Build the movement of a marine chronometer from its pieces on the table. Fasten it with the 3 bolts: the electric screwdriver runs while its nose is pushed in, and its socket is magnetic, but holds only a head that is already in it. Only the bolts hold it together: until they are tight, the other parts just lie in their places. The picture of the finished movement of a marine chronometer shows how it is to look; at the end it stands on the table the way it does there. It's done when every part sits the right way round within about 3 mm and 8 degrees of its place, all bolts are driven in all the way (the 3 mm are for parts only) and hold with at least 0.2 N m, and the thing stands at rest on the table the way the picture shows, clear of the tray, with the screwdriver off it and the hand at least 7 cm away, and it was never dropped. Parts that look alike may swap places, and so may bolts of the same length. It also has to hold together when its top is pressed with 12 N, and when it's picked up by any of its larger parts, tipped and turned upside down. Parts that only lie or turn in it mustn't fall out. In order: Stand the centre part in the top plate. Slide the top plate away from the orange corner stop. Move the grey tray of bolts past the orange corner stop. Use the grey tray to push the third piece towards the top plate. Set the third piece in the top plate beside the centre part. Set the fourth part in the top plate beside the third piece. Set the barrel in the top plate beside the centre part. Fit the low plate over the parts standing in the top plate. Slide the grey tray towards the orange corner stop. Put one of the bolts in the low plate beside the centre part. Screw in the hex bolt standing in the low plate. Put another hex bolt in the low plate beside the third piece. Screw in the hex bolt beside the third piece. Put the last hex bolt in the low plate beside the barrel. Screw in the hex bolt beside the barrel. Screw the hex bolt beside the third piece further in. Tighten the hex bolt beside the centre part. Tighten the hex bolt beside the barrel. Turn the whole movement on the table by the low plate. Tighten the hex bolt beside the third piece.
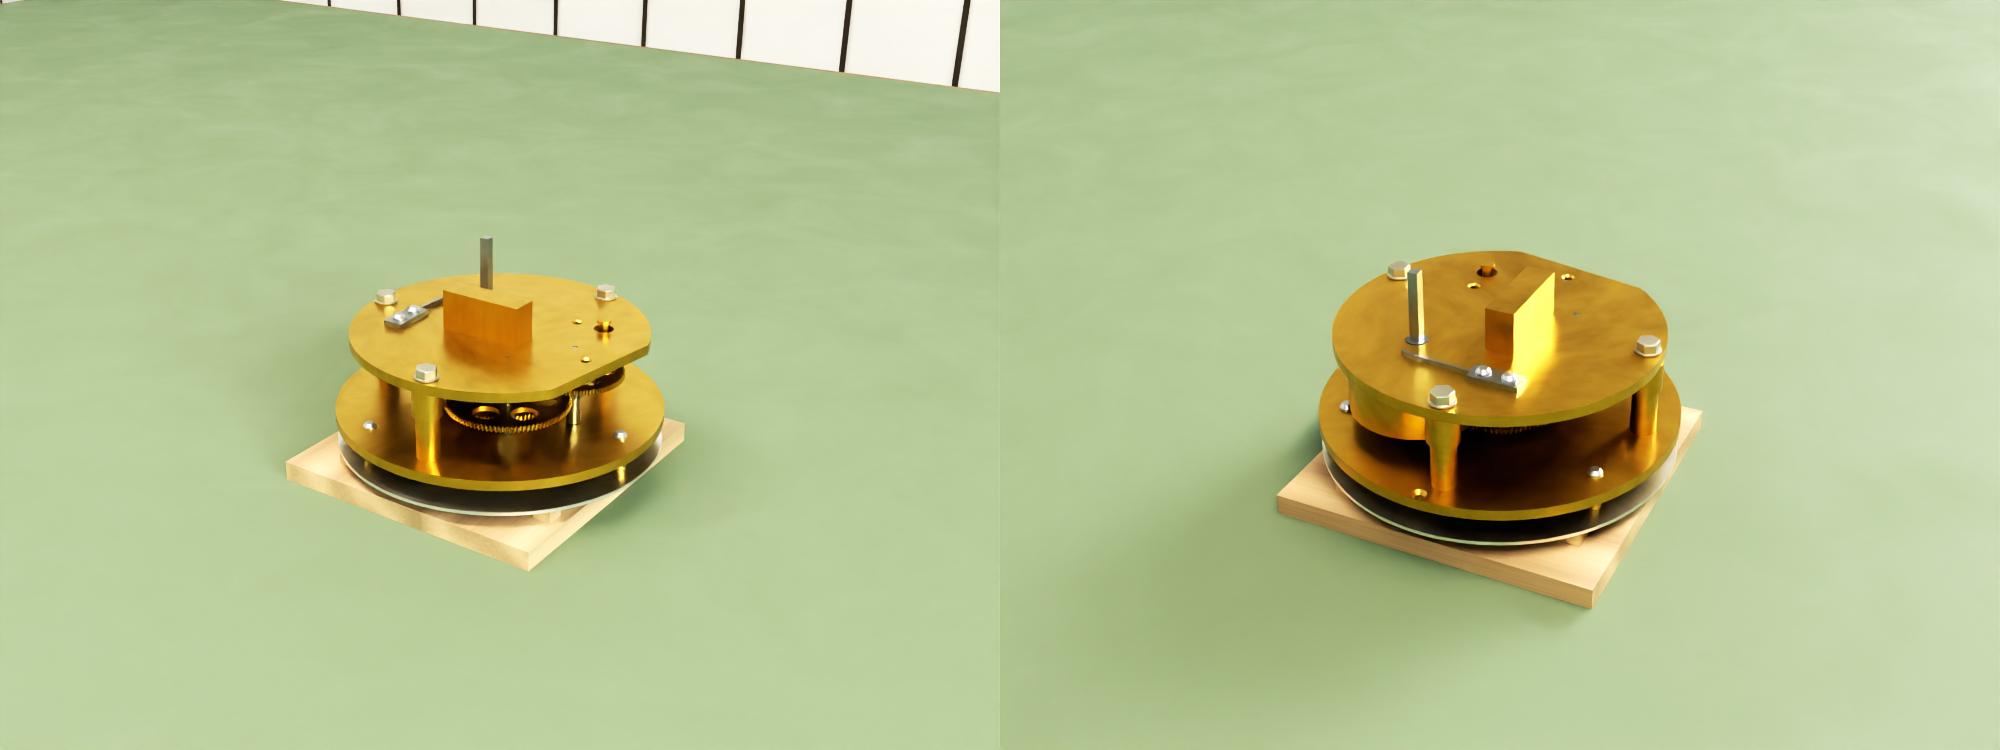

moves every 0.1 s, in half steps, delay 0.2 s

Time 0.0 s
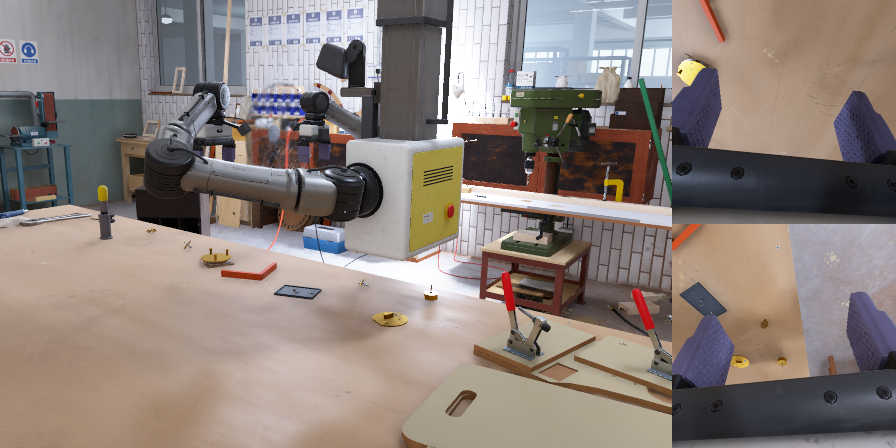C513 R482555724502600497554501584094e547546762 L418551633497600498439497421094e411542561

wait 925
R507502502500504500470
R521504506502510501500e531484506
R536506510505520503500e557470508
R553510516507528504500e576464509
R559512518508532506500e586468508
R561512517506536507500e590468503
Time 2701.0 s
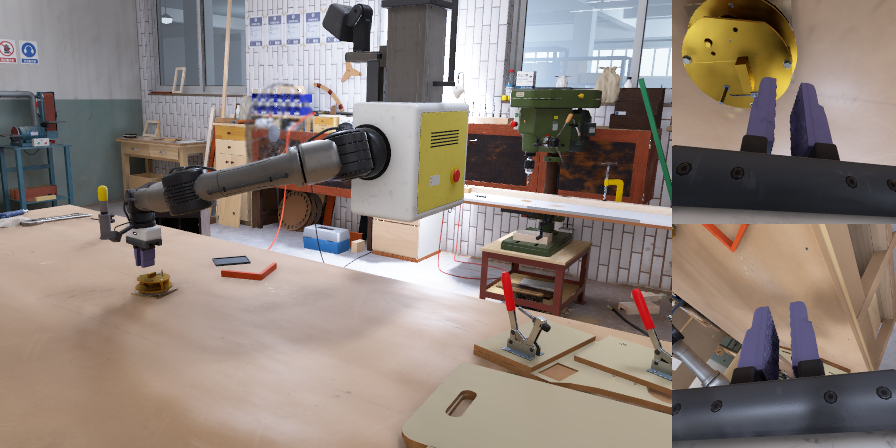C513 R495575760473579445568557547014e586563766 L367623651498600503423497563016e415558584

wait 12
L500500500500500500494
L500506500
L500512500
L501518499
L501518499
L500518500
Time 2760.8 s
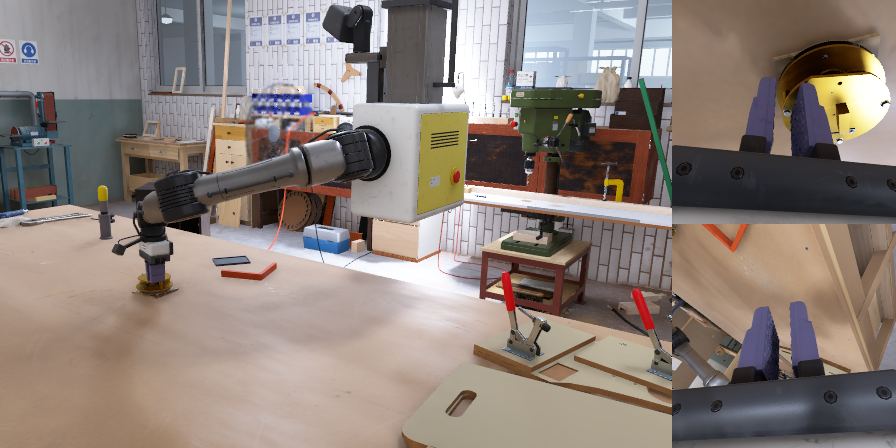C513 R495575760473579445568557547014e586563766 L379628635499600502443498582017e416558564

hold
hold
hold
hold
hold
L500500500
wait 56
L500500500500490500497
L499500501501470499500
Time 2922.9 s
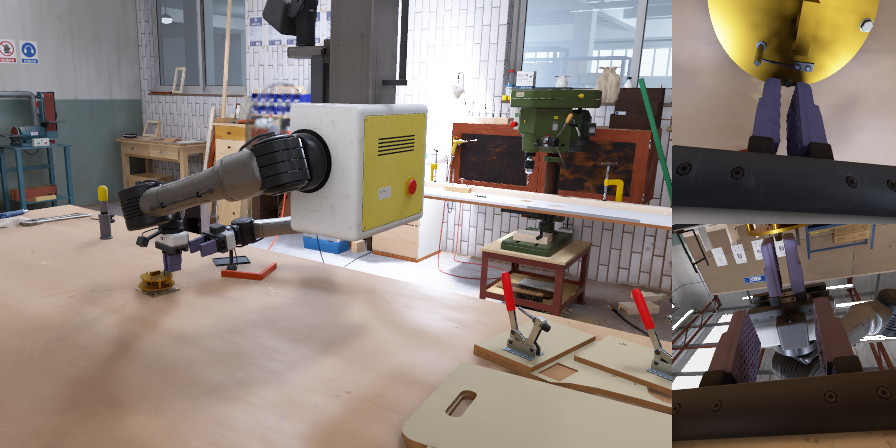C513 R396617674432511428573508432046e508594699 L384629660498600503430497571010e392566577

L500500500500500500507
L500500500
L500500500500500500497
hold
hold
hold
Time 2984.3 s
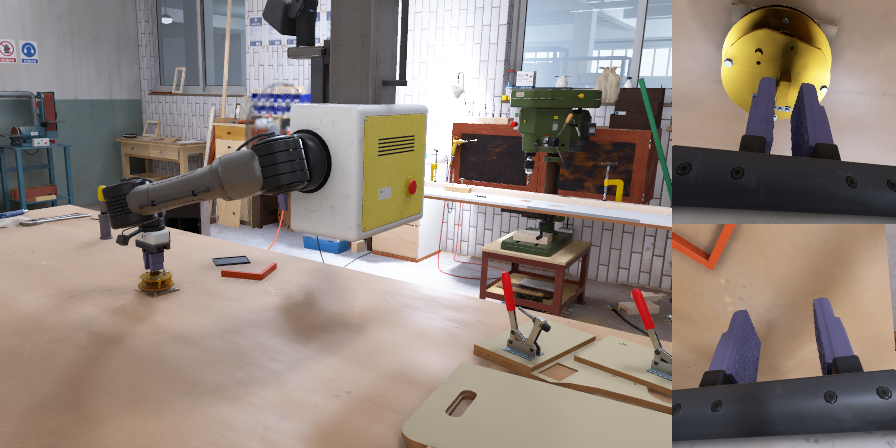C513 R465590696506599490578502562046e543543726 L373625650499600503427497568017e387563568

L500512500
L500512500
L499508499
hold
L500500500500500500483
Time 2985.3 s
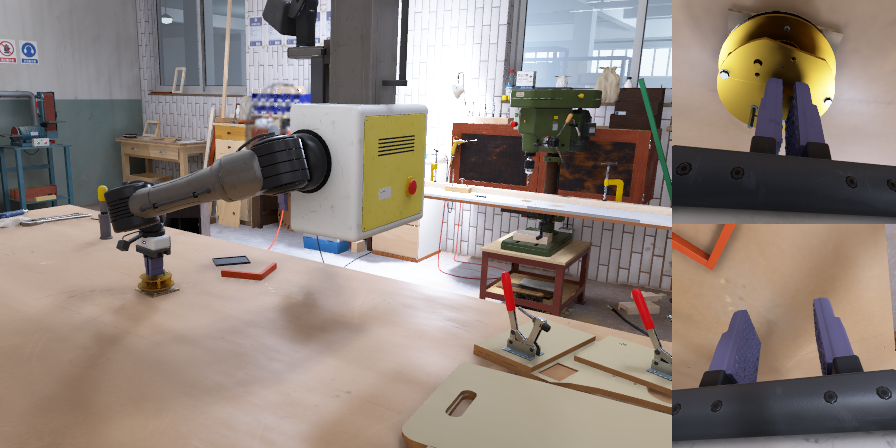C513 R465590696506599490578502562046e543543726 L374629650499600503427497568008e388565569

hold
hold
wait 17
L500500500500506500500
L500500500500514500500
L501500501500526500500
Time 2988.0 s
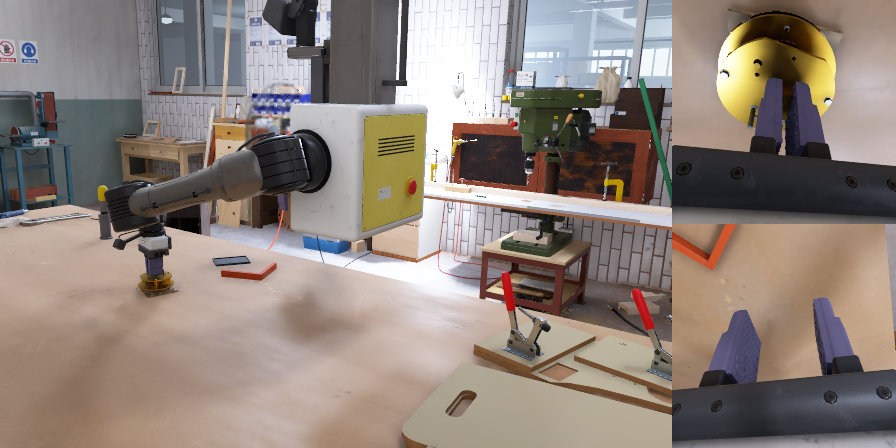C513 R465590696506599490578502562046e543543726 L374629650499600503441497581008e388565569

L503500500500538500500e499490501
L503500500500538500500
L501500501500538500500
L501500501500538500500
L503500500500538500500
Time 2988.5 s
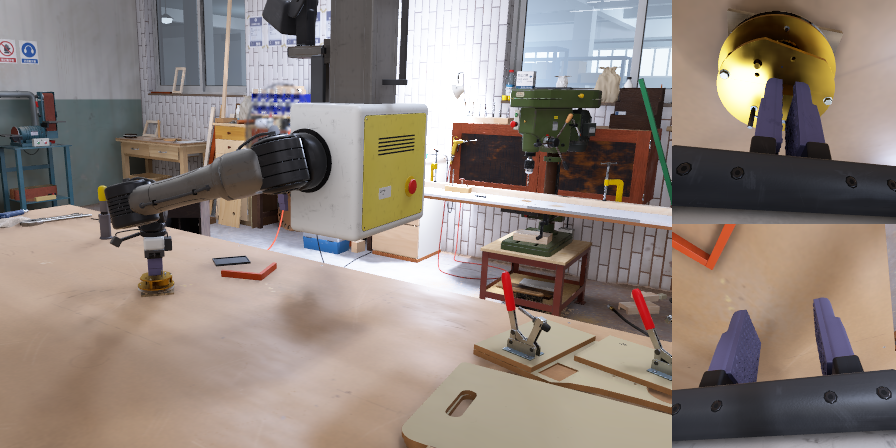C513 R465590696506599490578502562046e543543726 L376629650500600503475497597008e387563569

L503500500500538500500
L503500500500538500500
L501500499500538500500
L501500499500538500500
L501500499500536500500
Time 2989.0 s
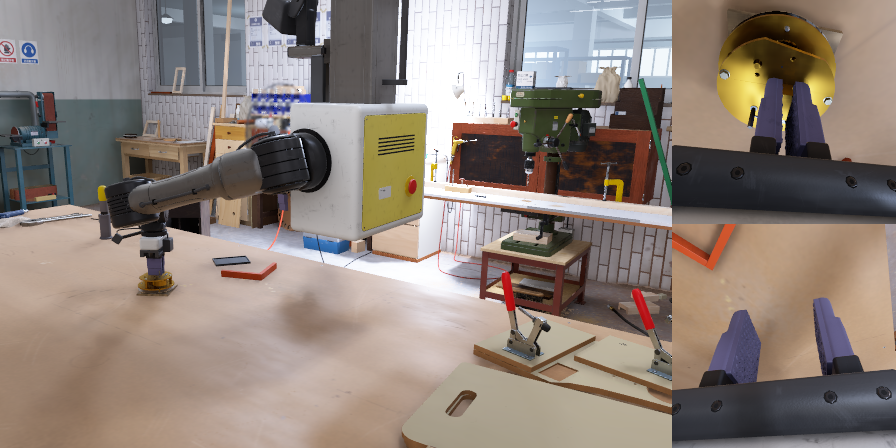C513 R465590696506599490578502562046e543543726 L377629650501600503506497600008e387563570

L501500499500530500500
L501500499500524500514
L501500499500514500509
hold
hold
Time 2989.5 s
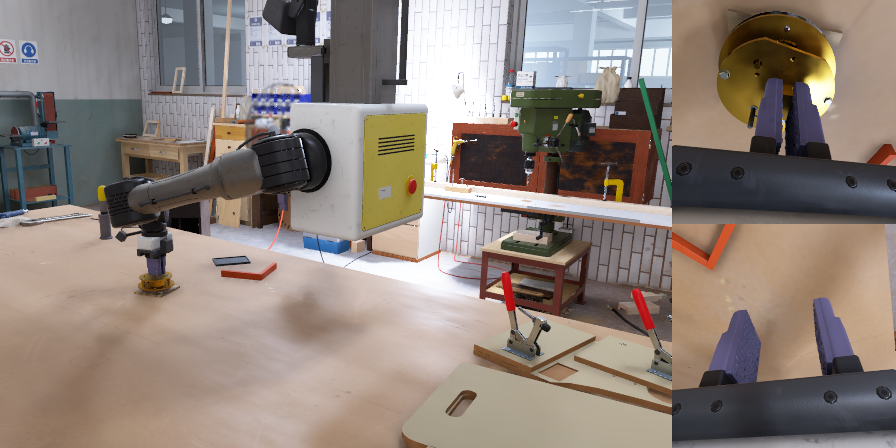C513 R465590696506599490578502562046e543543726 L378629649502600502537497593008e387563569

hold
L501490501
L501480501
L500472500e493480498
L500472500
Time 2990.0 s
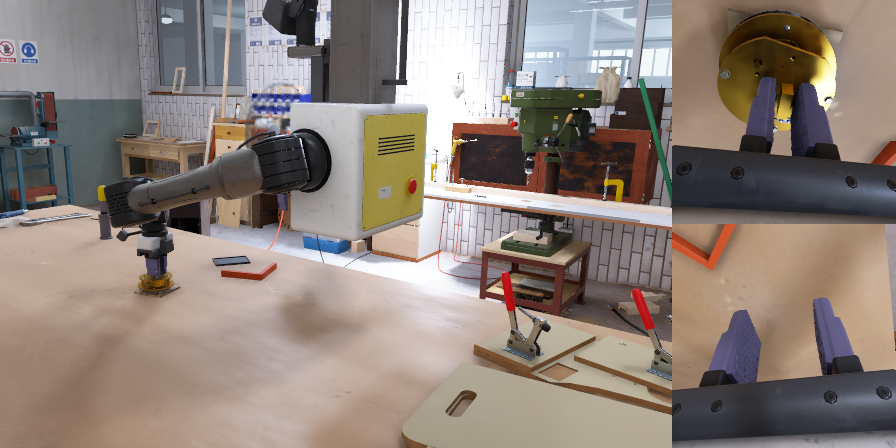C513 R465590696506599490578502562046e543543726 L378628649502600502540497592017e387562569

L500472500
L501474501
L500484500
L500494500
hold
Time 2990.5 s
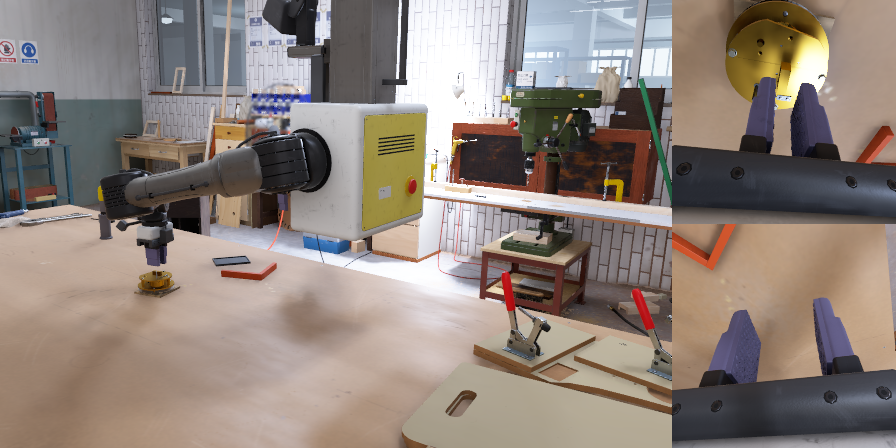C513 R465590696506599490578502562046e543543726 L378621649502600502540497592017e386558568

L500500500
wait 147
R496504498498504504500 L501500501500496500500
R487510495497510508500 L501500504500490500500
R476514489494518511500 L503502509500482500500
R467516485492524515500 L505504512500474500500
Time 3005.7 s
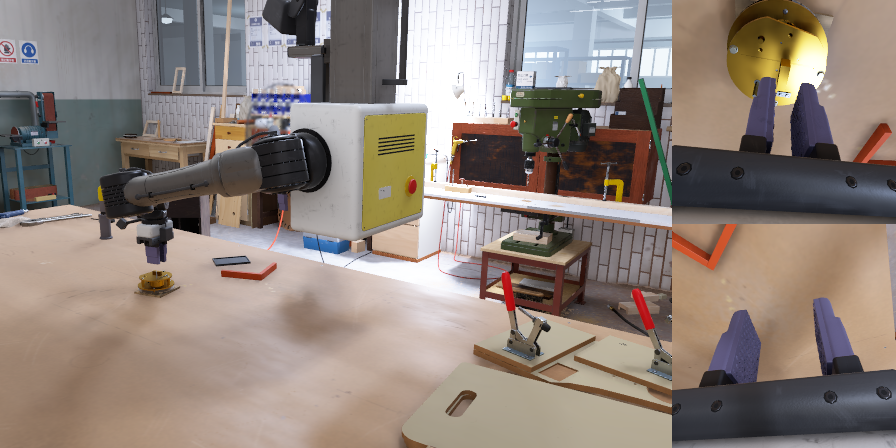C513 R465590696505599489579503561046e543543726 L378620649502600502539497592017e385558568

R460516483489528518500 L507504513500468500500
R457514480488530519500 L508502514500466500500
R458516479487530518500 L508502514500466500500
R458516482485528519500 L507502513500466500500
R460516483484528518500 L507502513500466500500
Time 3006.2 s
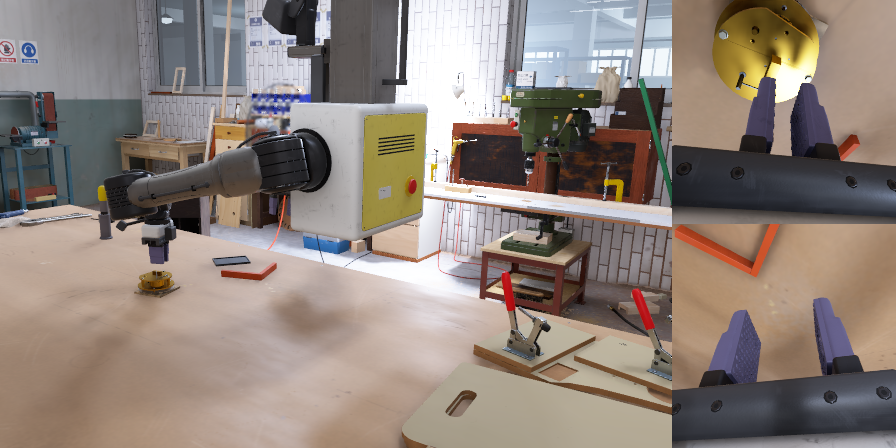C513 R457594693491598483588516545046e541547725 L379621652502600503519497598017e387559571

R460516483482528516500 L508500514500466500500e505496514
R458516482482528516500 L508500514500466500500
R457516483480528516500 L508500514500466500500
R458516484480526516500 L509504513500466500500
R460516483478526515500 L508504512500466500500
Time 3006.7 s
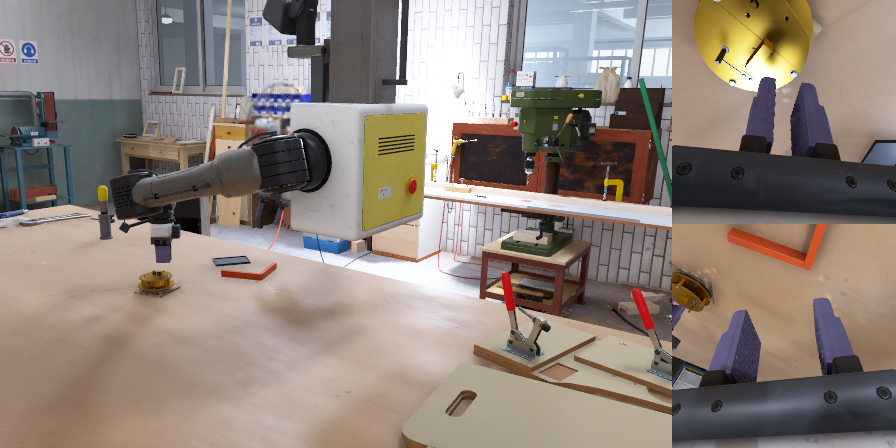C513 R445598688468591474592536514046e539553724 L381621657501600503484497599017e389559575

R460516483478524515500 L505502509500472500500
R455514481477524516500 L504502507500480500500
R457514480475524515500 L504502504500488500500
R458516482474524513500
R460518483474522513500
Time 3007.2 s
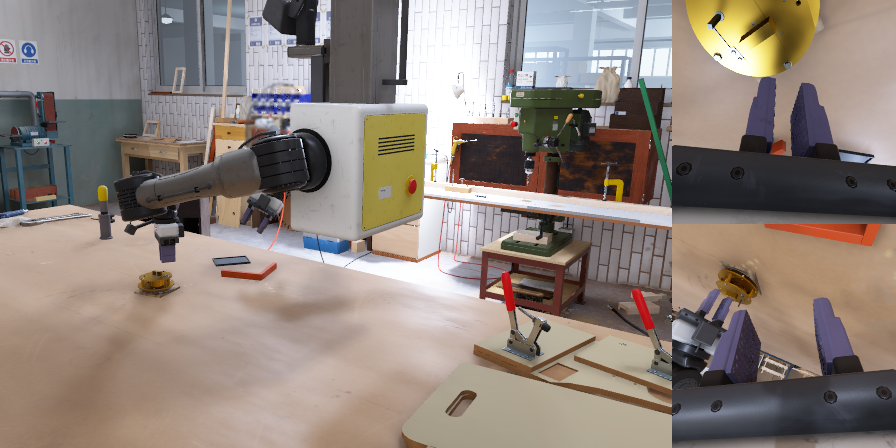C513 R434602684449579466586549484046e537560723 L382622660500600503458497591017e390561577

R461516482474522513500
R461514482473522512500
R461512484471520510500
R461512484470518512500
R460512483470518512500
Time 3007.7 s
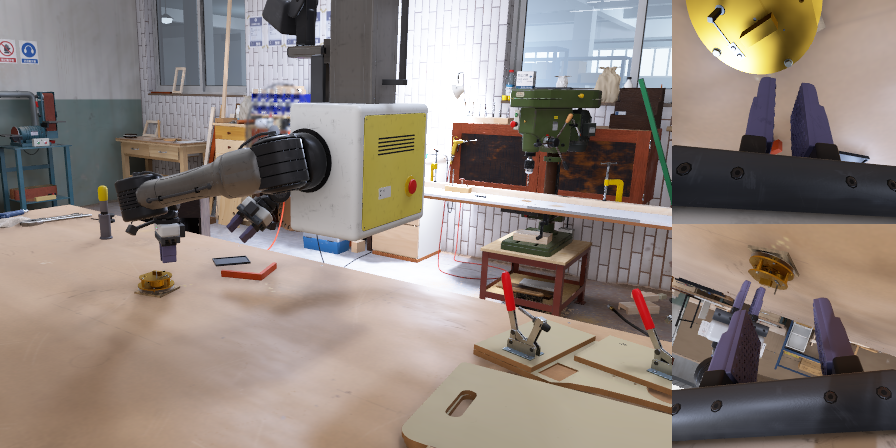C513 R425606680434565461575551458046e533570719 L382622660500600503456497590017e390561577

R460512483470518512500
R460514483469516510500e481534482
R461514484467514512500
R462512483467514512500
R464512482467512512500
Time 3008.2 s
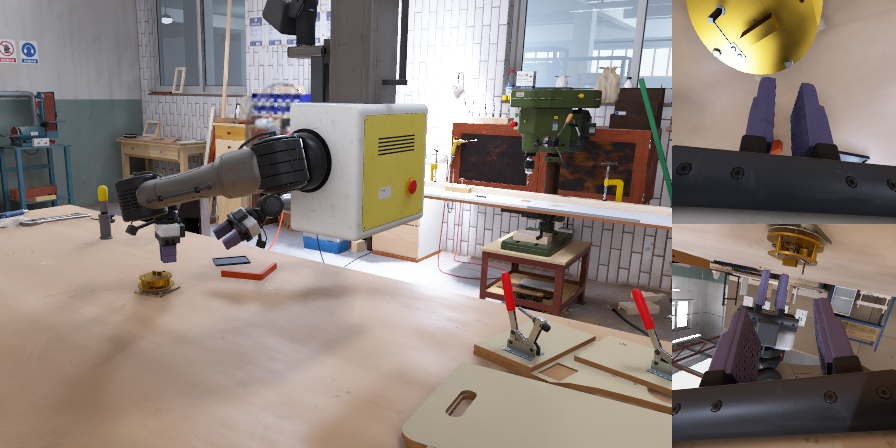C513 R415610676422546458561542433046e528580715 L382622660500600503456497590017e390561577

R464514482467510509500 L500500500
R461514484467510509500
R461514484466508510500
R468514486470506509500
R476512486477506508500
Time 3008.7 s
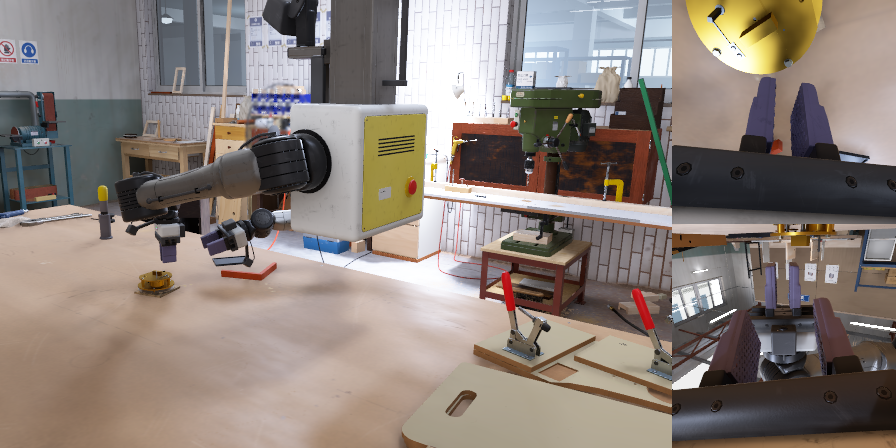C513 R405614672414525456550524417046e523591706 L382622660500600503456497590017e390561577

R486506494486504505500
hold
hold
R500498500
hold
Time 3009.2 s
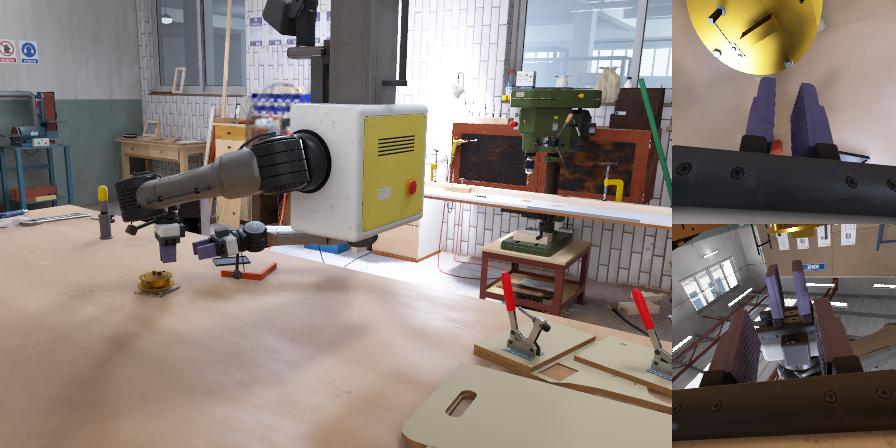C513 R398618669411510456545508411046e521604695 L382622660500600503456497590017e390561577

hold
hold
hold
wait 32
Re497486511
R499500499e494474522
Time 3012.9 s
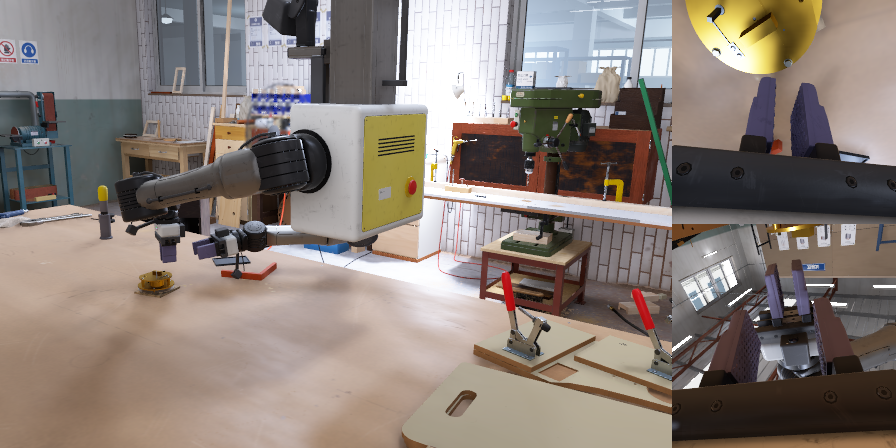C513 R398617669411510456545508411046e521603695 L382622660500600503456497590017e390561577

Re493472525
Re494476522
Re494476520
hold
hold
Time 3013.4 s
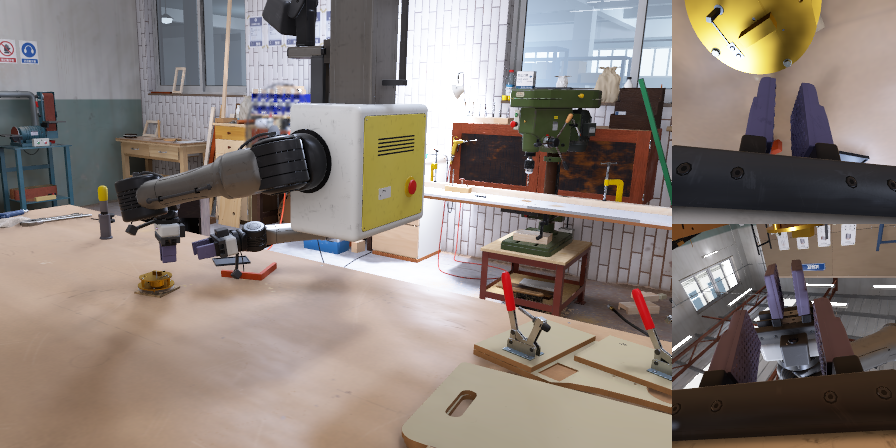C513 R398617669411510456545508411046e519598699 L382622660500600503456497590017e390561578

hold
hold
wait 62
L500500500500500500497
L500504500
L500510500
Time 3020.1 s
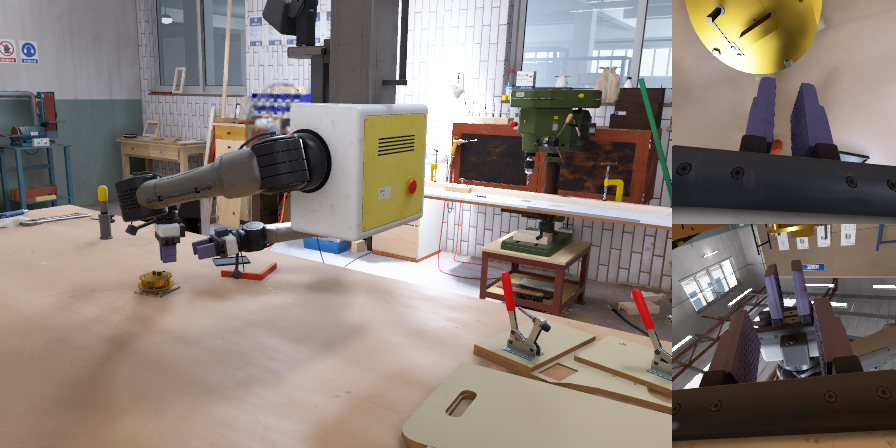C513 R398617669411510456545508411046e519597701 L382622660500600503456497590017e390561578

L500516500
L500516500500498500497
L500516500
L500516500
L500514500
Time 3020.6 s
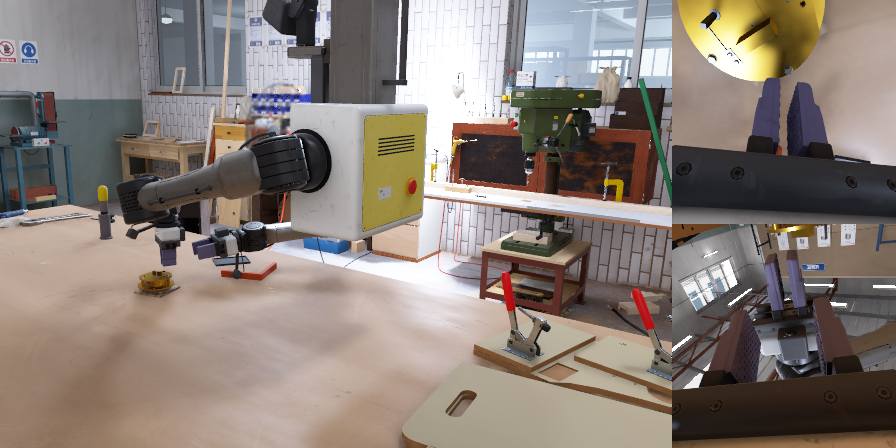C513 R398617669411510456545508411046e519597701 L382625660500600503455497589011e391562578

L499512501
L499510501
L499508501500500500503
hold
L501504501
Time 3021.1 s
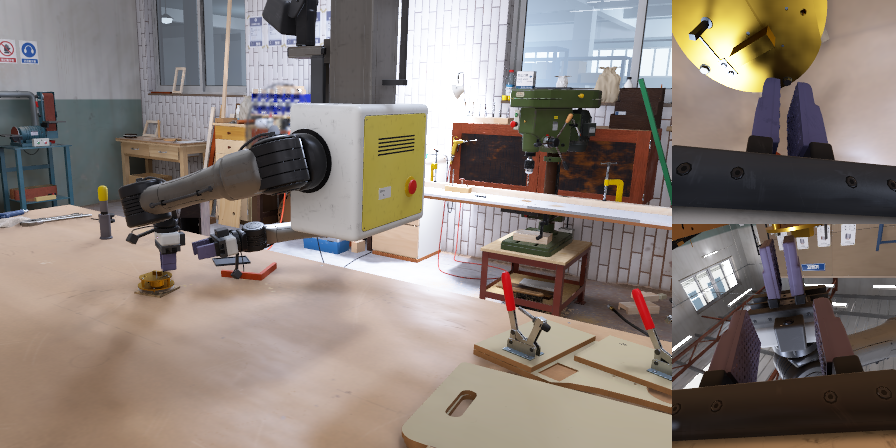C513 R398617669411510456545508411046e519597701 L382628660500600503455497589011e392564579

L501504501500500500497
L500502500500500500497
hold
hold
L500500500500500500497
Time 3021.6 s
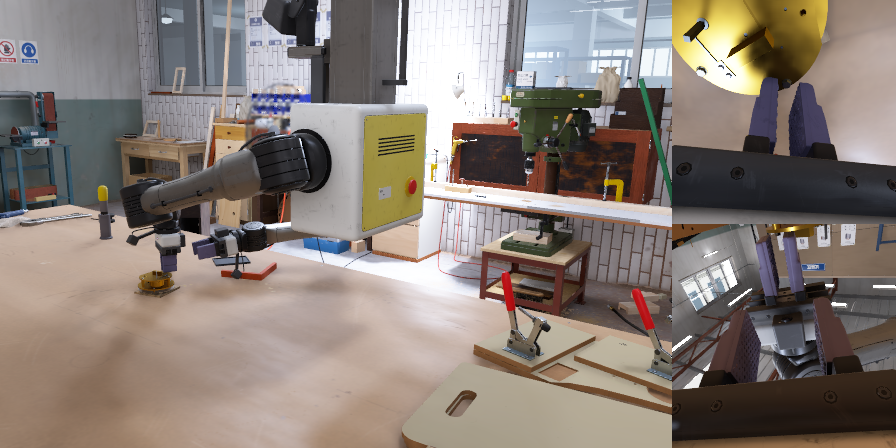C513 R398617669411510456545508411046e519597701 L382629661500600503455497589011e392565579

hold
L500500500500500500497
hold
L500500500500500500497
hold
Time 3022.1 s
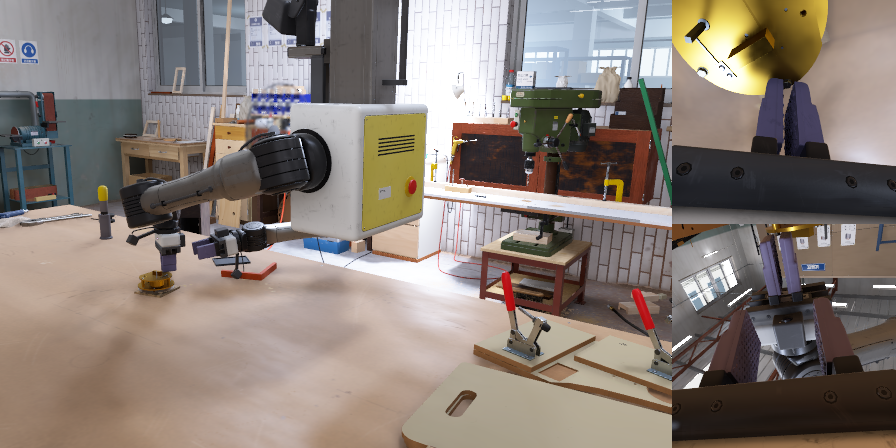C513 R398617669411510456545508411046e519597701 L382629661500600503455497589007e392565579

hold
hold
L500500500500500500507
hold
L500500500500500500507
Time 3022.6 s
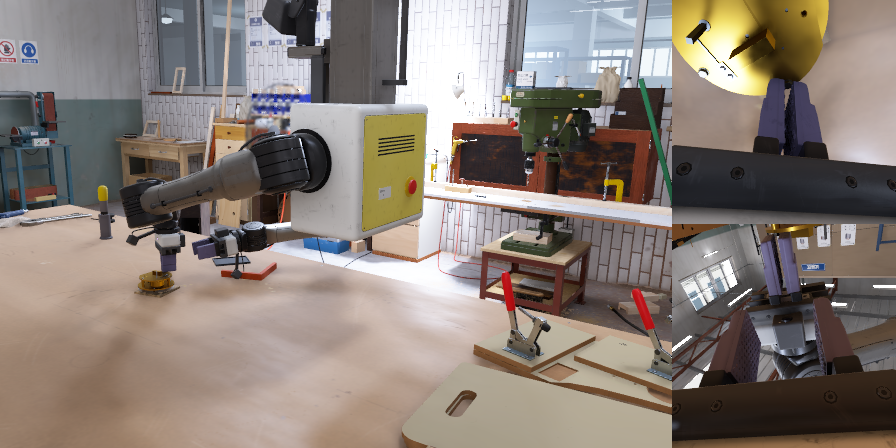C513 R398617669411510456545508411046e519597701 L382629661500600503455497589005e392565579

hold
hold
hold
hold
hold
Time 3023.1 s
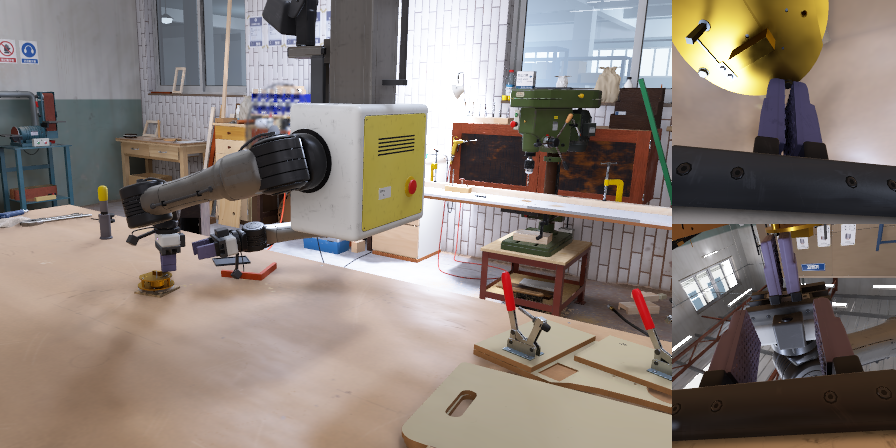C513 R398617669411510456545508411046e519597701 L382629661500600503455497589005e392565579

hold
hold
hold
hold
hold
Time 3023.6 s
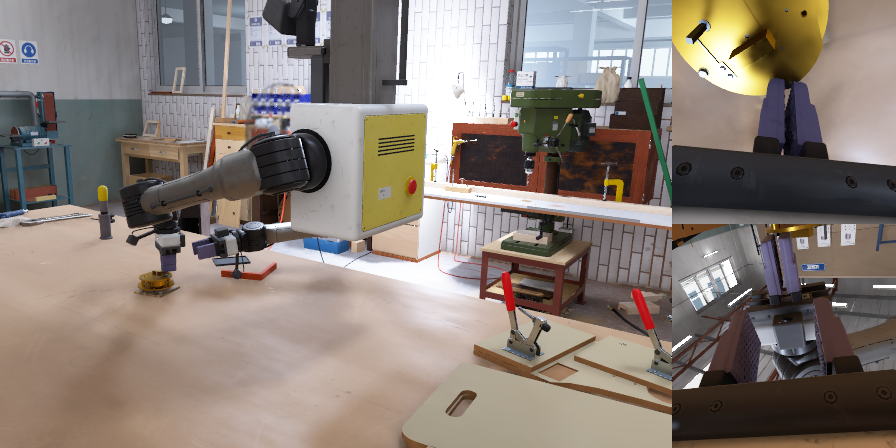C513 R398617669411510456545508411046e519597701 L382629661500600503455497589005e392565579

hold
hold
hold
hold
hold
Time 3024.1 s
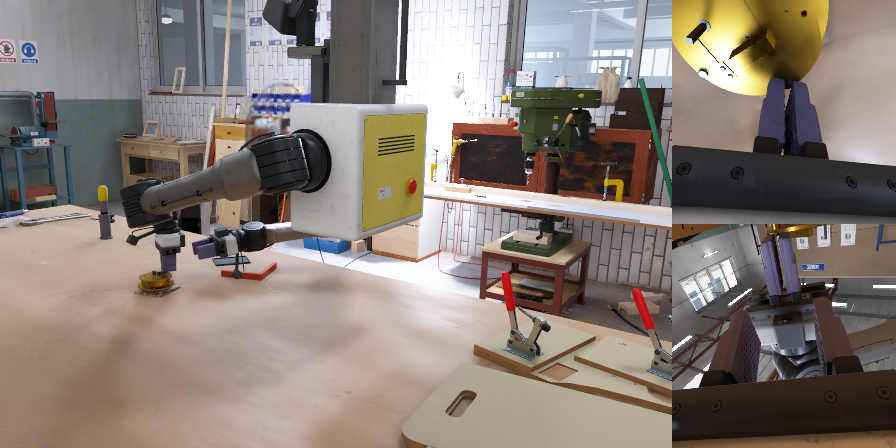C513 R398617669411510456545508411046e519597701 L382629661500600503455497589005e392565579

hold
hold
hold
hold
hold
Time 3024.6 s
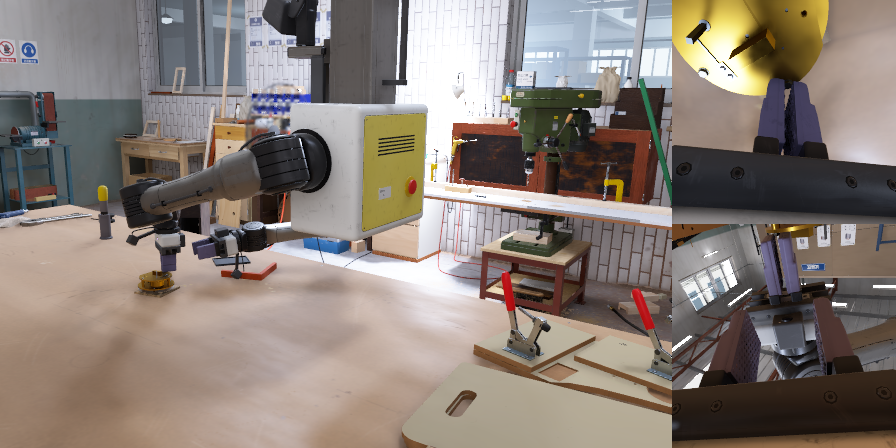C513 R398617669411510456545508411046e519597701 L382629661500600503455497589005e392565579

hold
hold
hold
hold
hold
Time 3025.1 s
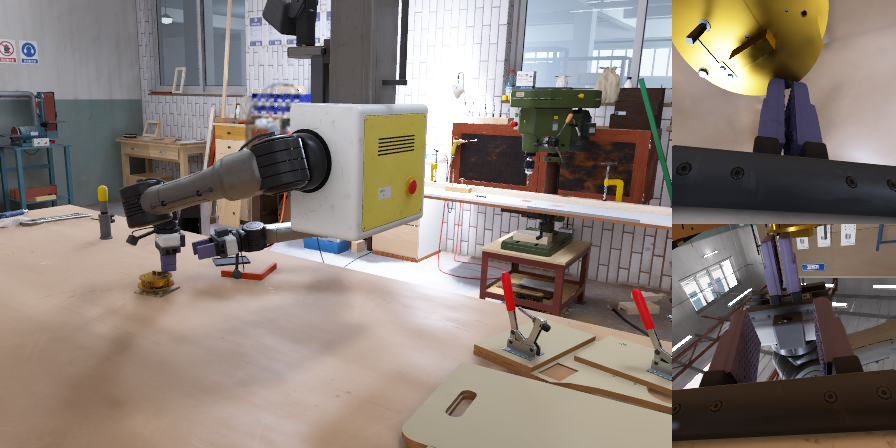C513 R398617669411510456545508411046e519597701 L382629661500600503455497589005e392565579

hold
hold
hold
hold
hold
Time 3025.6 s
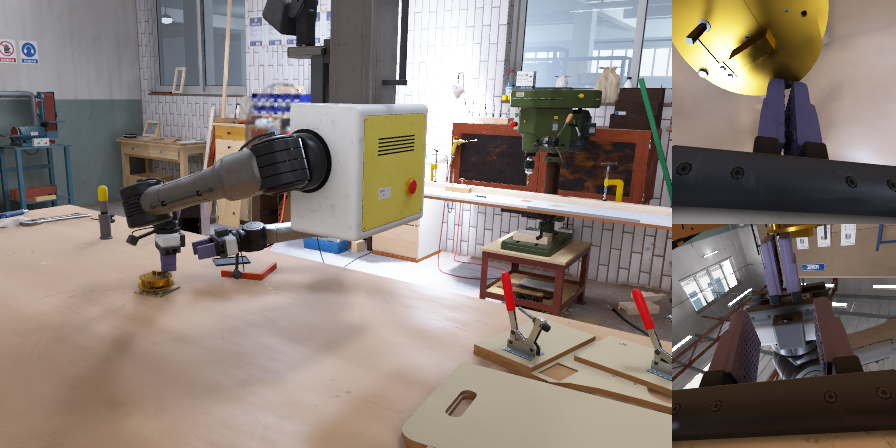C513 R398617669411510456545508411046e519597701 L382629661500600503455497589005e392565579

hold
hold
hold
hold
hold
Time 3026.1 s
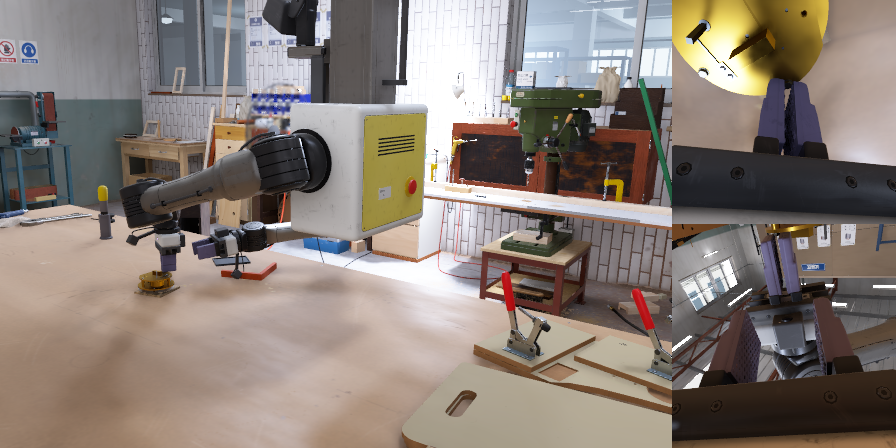C513 R398617669411510456545508411046e519597701 L382629661500600503455497589005e392565579

hold
hold
hold
hold
hold
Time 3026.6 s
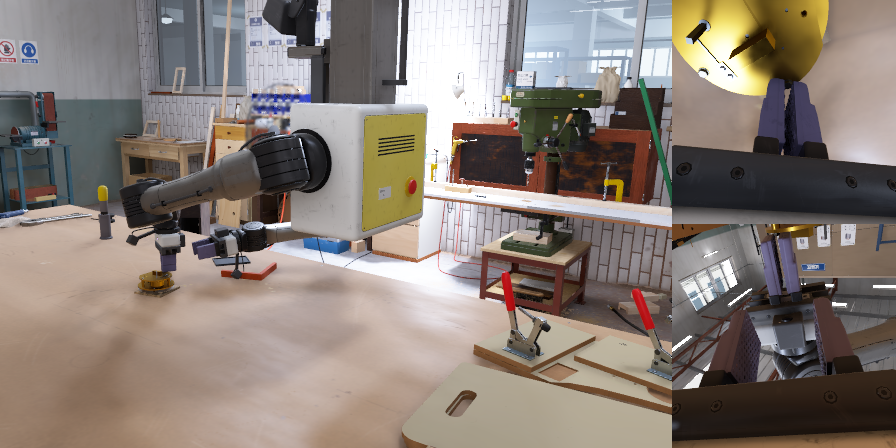C513 R398617669411510456545508411046e519597701 L382629661500600503455497589005e392565579

hold
hold
hold
hold
R496502498 L500500500500500500490
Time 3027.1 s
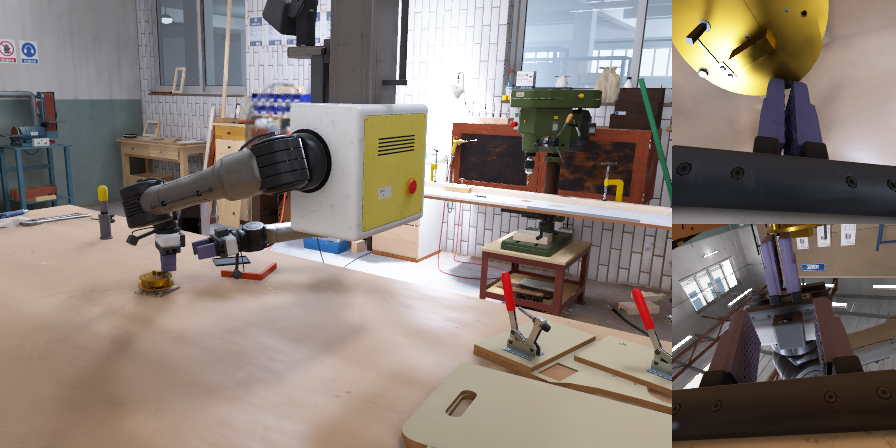C513 R398617669411510456545508411046e519597701 L382629661500600503455497589005e392565579

R482506492 L500502500
R469510485e466500488 L500504500
R461512482500498500500 L500508500
R461512484 L500510500
R465510483 L500512500
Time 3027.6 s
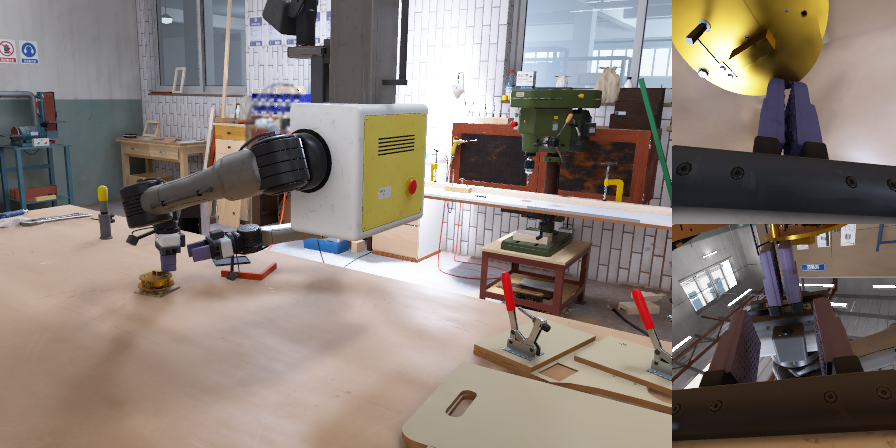C513 R394619667411510456545508411046e515597699 L382629661500600503455497589005e392565579

R472506485 L499516499
R476504489 L499518499
R482502492 L499520499
R483500491
R485500492
